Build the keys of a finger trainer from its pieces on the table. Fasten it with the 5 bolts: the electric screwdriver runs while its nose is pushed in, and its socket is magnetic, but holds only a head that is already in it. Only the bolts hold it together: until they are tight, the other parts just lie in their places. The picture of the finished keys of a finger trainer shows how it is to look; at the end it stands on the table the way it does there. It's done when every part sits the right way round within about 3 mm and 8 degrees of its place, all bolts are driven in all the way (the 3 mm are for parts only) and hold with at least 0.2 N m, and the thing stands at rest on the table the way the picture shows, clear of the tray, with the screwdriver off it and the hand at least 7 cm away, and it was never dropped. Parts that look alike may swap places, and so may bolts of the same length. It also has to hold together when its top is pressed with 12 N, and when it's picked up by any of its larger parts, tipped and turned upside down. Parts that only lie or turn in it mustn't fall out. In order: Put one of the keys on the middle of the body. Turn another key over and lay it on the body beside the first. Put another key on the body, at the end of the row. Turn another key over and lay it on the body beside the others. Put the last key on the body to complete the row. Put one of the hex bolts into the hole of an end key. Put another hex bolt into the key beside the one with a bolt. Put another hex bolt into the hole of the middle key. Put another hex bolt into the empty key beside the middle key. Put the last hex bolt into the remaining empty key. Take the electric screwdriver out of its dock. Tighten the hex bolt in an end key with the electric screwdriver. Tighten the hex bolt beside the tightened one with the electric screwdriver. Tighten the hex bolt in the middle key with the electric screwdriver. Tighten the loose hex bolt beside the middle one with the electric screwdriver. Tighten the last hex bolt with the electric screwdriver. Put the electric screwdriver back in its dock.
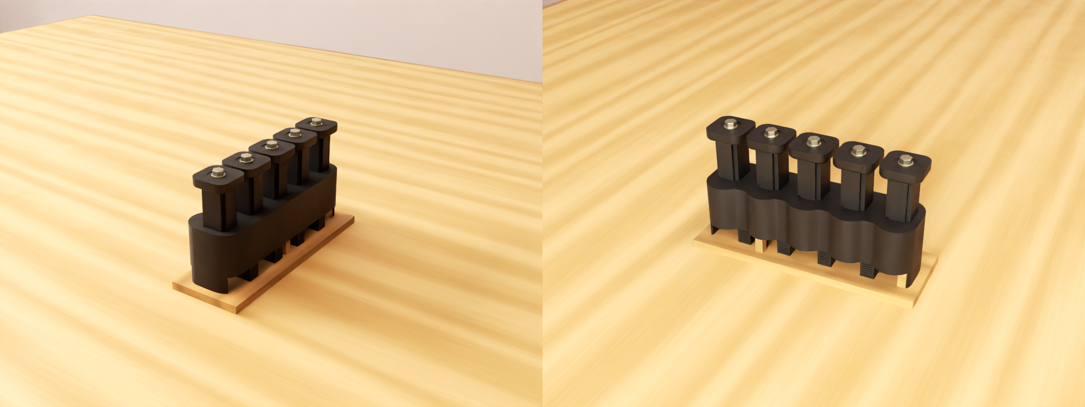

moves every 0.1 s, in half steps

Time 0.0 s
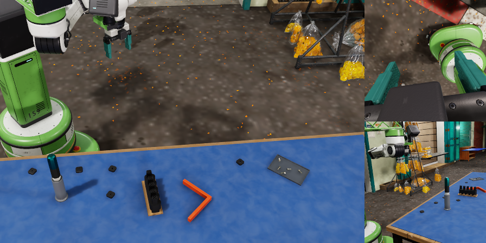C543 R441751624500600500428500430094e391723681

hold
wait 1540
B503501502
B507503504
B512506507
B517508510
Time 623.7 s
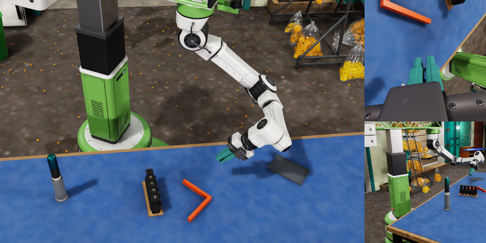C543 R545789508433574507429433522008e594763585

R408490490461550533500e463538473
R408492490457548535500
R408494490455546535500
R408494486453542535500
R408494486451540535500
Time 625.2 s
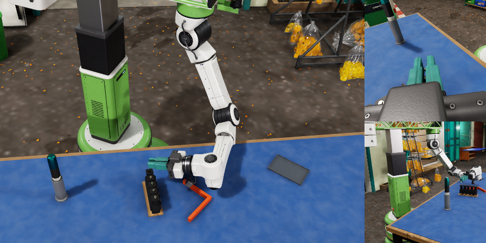C543 R481787499404521520520498598008e558787566

R494516498
R498512498500500500500
R500508498
R502506500
hold
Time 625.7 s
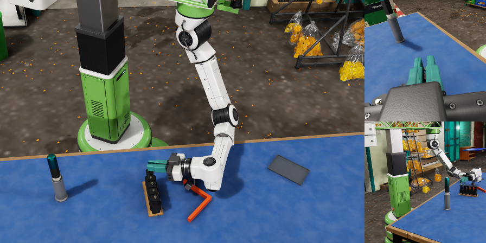C543 R481790498404521520520498598008e557787566

hold
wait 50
R498504500
R498506500
R500506500498500498500
R500506500
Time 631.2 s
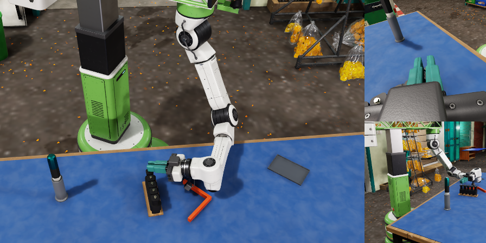C543 R481791498404521520520498598008e557788567

hold
hold
hold
R498500498
R500500498
R502500498
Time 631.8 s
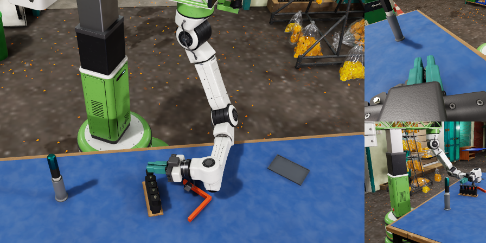C543 R481792498404522520520499598008e557787566

R504500500
R502500502
hold
R498500502
R498502500
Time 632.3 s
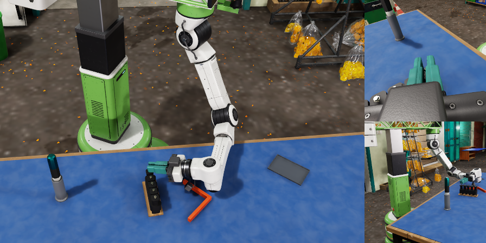C543 R481792498404522519520499598008e557788567

R498502500
hold
R500502500
hold
hold
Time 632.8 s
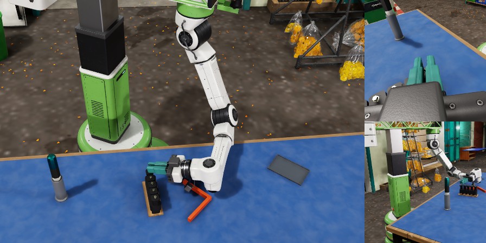C543 R481793498404522520520499598008e557788567

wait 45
R500500500
R500502500
R500504500
R500504500500500500514
R500502500500500500508
hold
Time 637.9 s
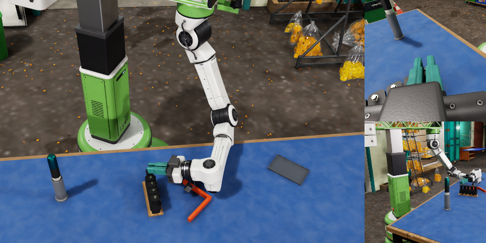C543 R481793498404522519520499598008e556788567

hold
hold
hold
hold
hold
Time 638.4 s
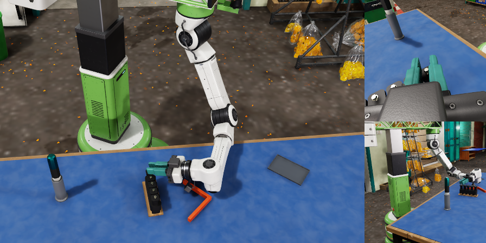C543 R481793498404522519520499598016e556788567

hold
hold
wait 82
R500496502
R498478502
R494456500502500498500
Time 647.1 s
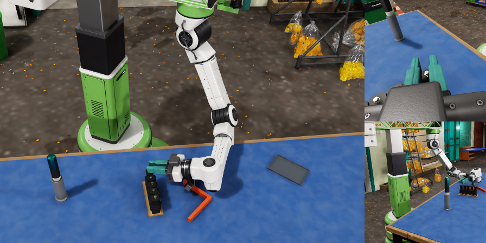C543 R481790498404522519520498598016e557788567

R488432496508498488500e527476475
R480416492516494478539
R464412493523490465500
R448418491527486455500
R432428487529482449500
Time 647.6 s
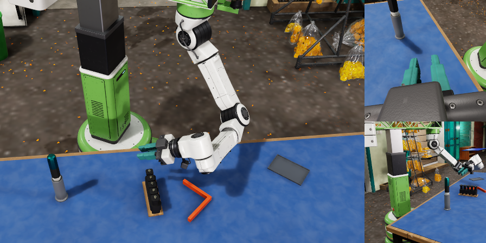C543 R472770496413546518508477597026e565775553

R424438484529478449500e503386386
R416448486527474451500
R414456486523472451500
R412462484521468452500
R412468482519466452500
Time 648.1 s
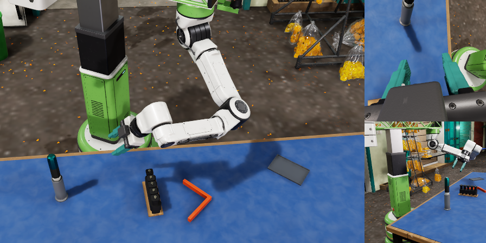C543 R449757492438577513469461587055e556744523

R410474480517464454500e392378422
R405480478515462454500
R401486476511460454500
R399492478507460454500
R399498478503460456500
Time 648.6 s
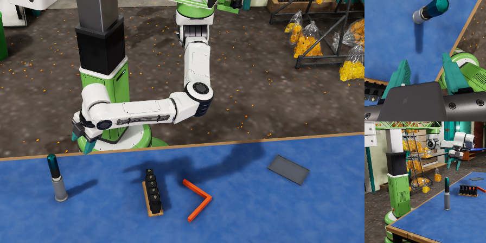C543 R426754487468595507431472567055e521716509

R402506480501458456500
R412512482497464462500
R420516484495470470500
R438532485496478480500
R454548491496488488500
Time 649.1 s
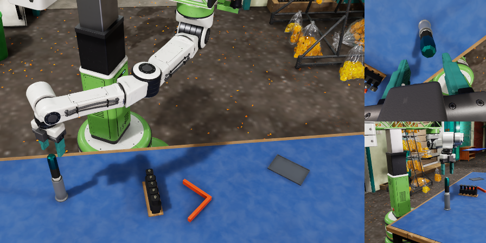C543 R402758482498600501409498542055e478706518

R476564493498494494500
R492574496
R500572498
R502566502
R500554504
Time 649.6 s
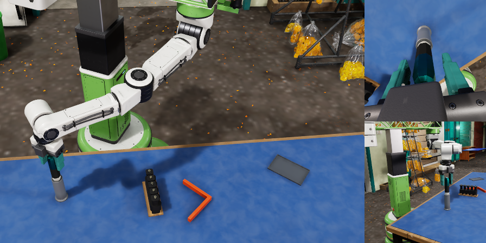C543 R400774482500600500408500540055e472714522

R500540502e500514500
R500524500
hold
hold
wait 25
R500502500
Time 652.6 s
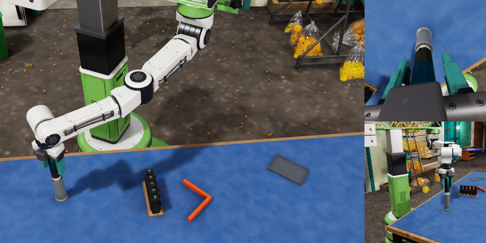C543 R400780482500600500409500540055e472717522

R500508498
R500510498
R500508500
R502504500
hold
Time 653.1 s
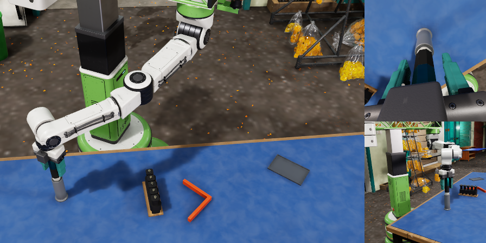C543 R400782482500600500409500540055e472718522

R502502500
R500502500500500500460
R500500500500500500460
R500498500500500500460
R500498500500500500460
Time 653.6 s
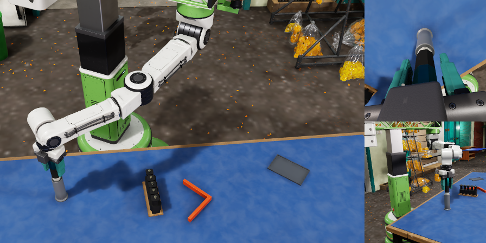C543 R400782482500600500409500540044e472718522

R500500500500500500460
R500500502500500500465
hold
hold
hold
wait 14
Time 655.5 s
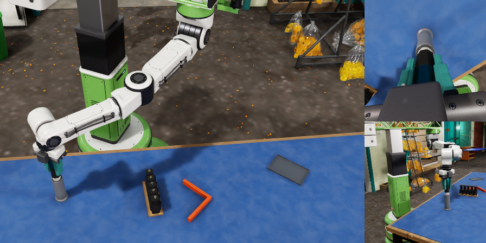C543 R400782482500600500409500540030e472718522

R500488502
R500470502
R498444500
R498428498
R498424498
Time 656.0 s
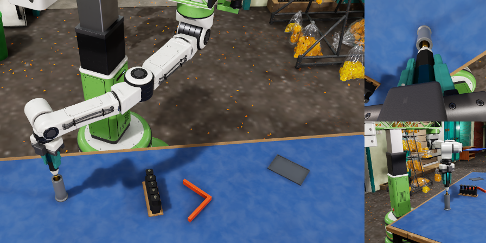C543 R400771482500600500409500540030e472713521

R502426498
R502426498
R500426498
R510430498500502500500
R534442493500506500500
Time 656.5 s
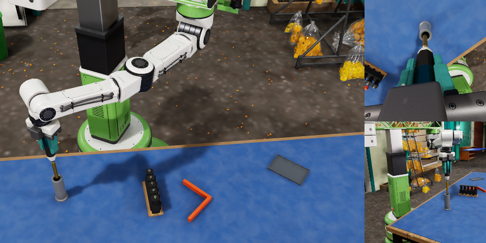C543 R402752481500600500409500541030e472703522

R564458489500514500500e573476464
R588478486500522500500
R602490486500530500500
R606496486502534500500e613502465
R606496486502536500500
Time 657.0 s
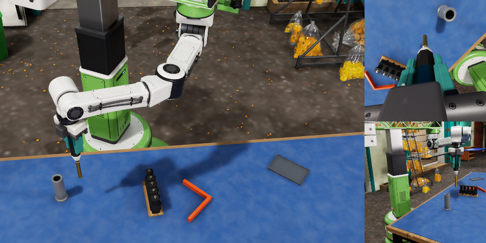C543 R426748477500600500421500562030e498701512

R608498484502536498500
R608500482500534498500e602502490
R606498484500534500500
R606498486500534500500
R604504486502536500500e590504506
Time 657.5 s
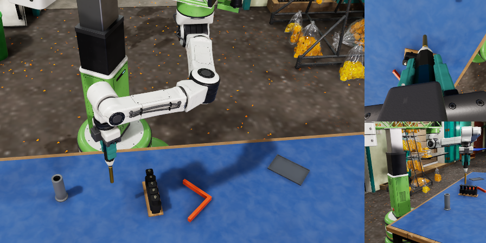C543 R454748473500600500445500583030e525702509

R602506488502536498500
R604506492500534498500
R600504492500532500500
R596508488500530500500e576506520
R582510486500524500500
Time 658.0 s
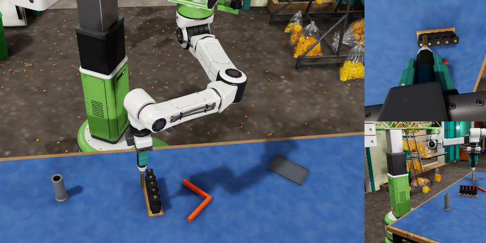C543 R480751470500600500472500596030e547704513

R570512490500516500500
R550516493500510500500
R528518497
R510516500
R500512500
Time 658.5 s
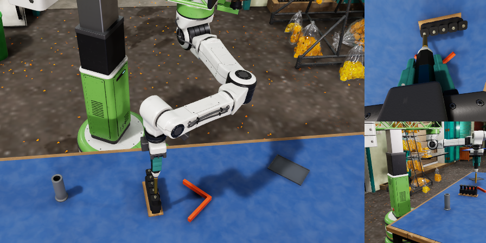C543 R489755469500600500478500598030e556707516

R498508498e498498498
R498506498
hold
hold
hold
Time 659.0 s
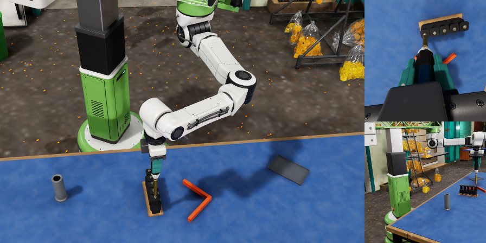C543 R489757468500600500478500598030e556708516

hold
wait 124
R500502500
R498506500
R498508500
R500506500
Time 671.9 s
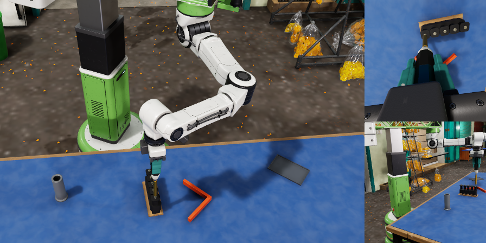C543 R489758468500600500478500598030e556708516

R500506500
R500504500
R498502500
hold
R500500500
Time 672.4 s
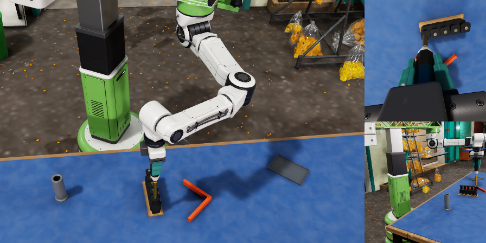C543 R489759468500600500478500598030e556709516

R500500500
R500502500
hold
hold
hold
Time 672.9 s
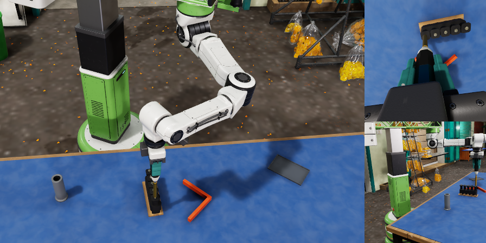C543 R489760468500600500478500598030e556710516

hold
hold
hold
hold
hold
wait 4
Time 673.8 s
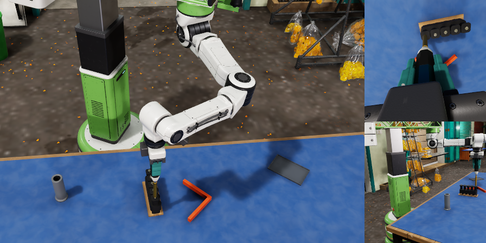C543 R489760468500600500478500598030e556710516

hold
hold
hold
hold
hold
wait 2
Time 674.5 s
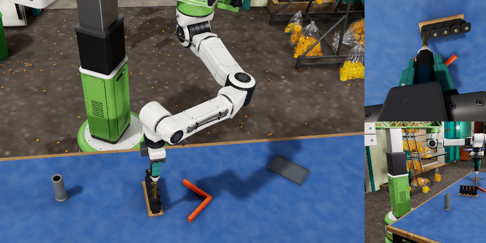C543 R489760468500600500478500598030e556710516

hold
hold
hold
hold
hold
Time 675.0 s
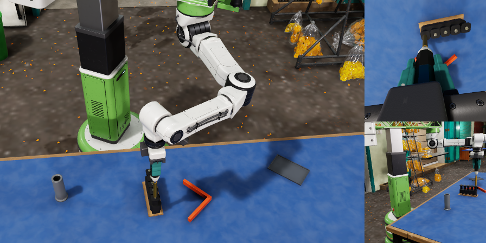C543 R489760468500600500478500598030e556710516

hold
hold
hold
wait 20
R498500502
R498502502
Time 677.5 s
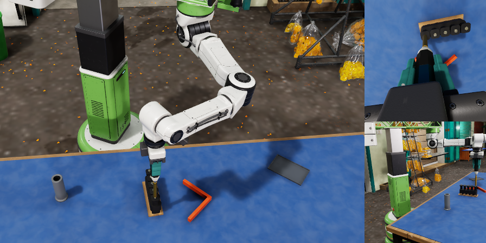C543 R489760468500600500478500598030e556710516

R498504502
R498506500
R498508500
hold
R500506498
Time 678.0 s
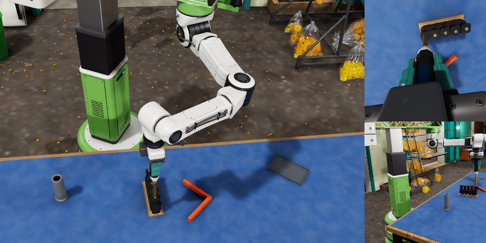C543 R488760468500600500478500598030e555710516

R502506498
hold
hold
R502506498498500498500
hold
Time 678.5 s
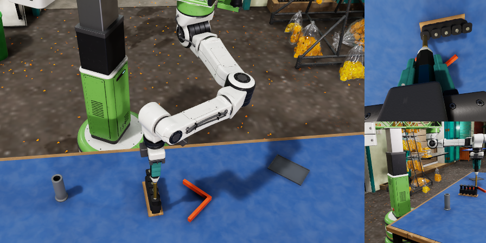C543 R489761468501600499478501598030e555710516

hold
hold
hold
hold
R500504504
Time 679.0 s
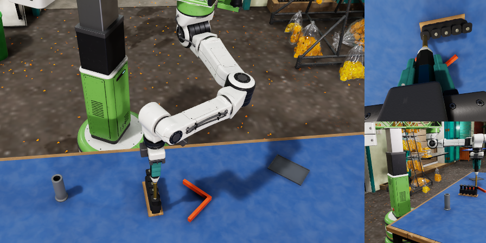C543 R489761468500600499478501598030e555710516

hold
hold
R498506502
hold
hold
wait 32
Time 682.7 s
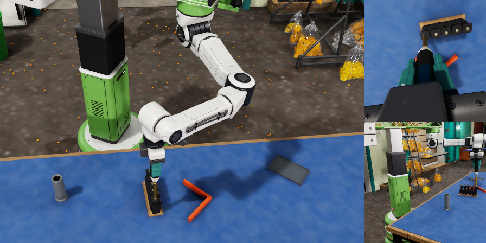C543 R489761468500600499478501598030e556710516

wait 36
R500504502
R500500502
R500498504
R498498504
R498498504
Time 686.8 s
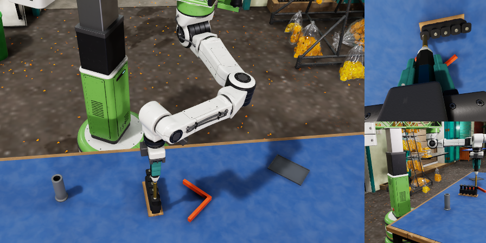C543 R489760468500600499478501598030e556710516

R498498502
R500498500
hold
hold
hold
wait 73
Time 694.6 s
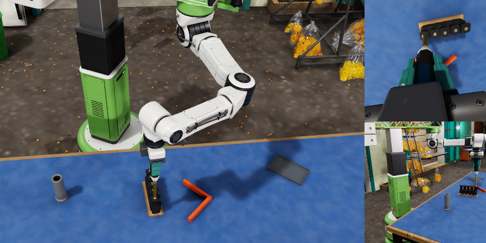C543 R489760468500600500478500598030e555710516

hold
hold
hold
hold
hold
hold
R502498500
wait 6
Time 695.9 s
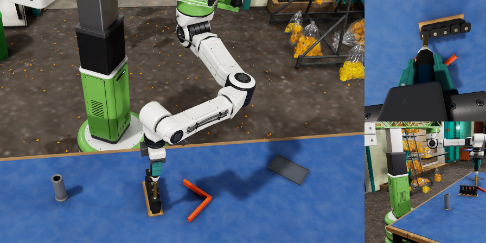C543 R489760468500600500478500598030e556710516

hold
hold
hold
hold
hold
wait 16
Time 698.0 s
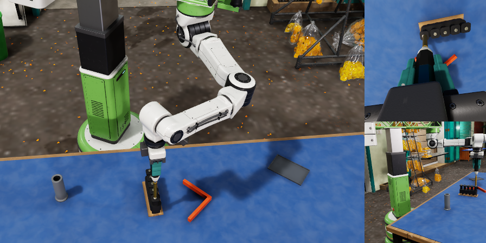C543 R489760468500600500478500598030e556710516

hold
hold
hold
hold
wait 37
R498498502
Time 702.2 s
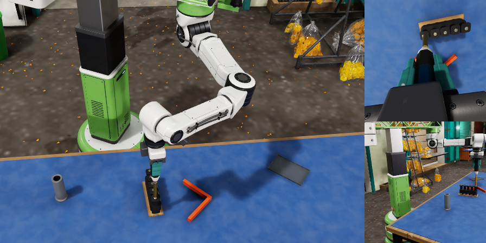C543 R489760468500600500478500598030e556710516

hold
R500500502
hold
R500500502
hold
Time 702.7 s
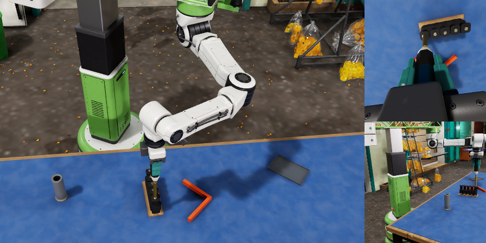C543 R489760468500600499478500598030e556710516

hold
R498500502
hold
R498500500
hold
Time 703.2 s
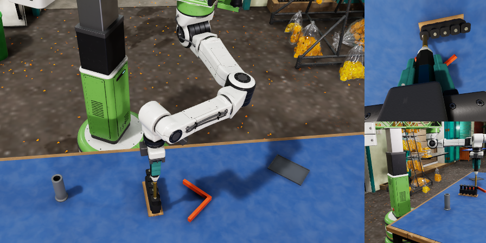C543 R489760468500600500478500598030e556710516

hold
hold
hold
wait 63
R500498502
R502496502
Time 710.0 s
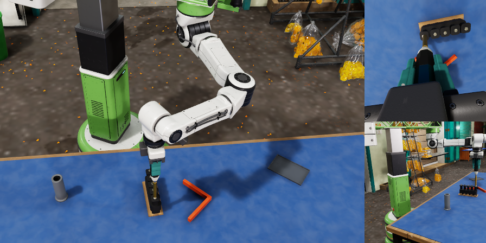C543 R489760468500600500478500598030e556710516

hold
R502498500
R500500500
hold
hold
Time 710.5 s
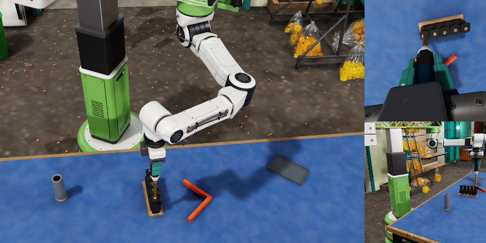C543 R489760468500600500478500598030e556710516

hold
hold
hold
hold
hold
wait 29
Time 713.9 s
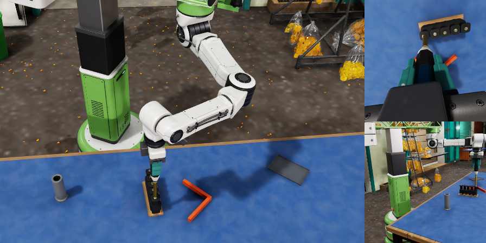C543 R489760468500600500478500598030e556710516

hold
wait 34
R498500502
hold
hold
R500500500
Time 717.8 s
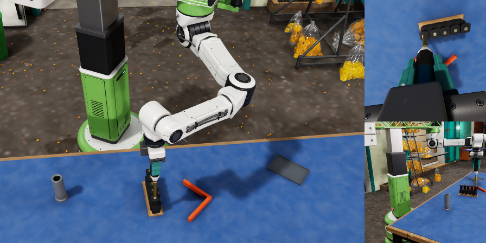C543 R489760469500600500478500598030e556710516

hold
hold
R500498502
hold
hold
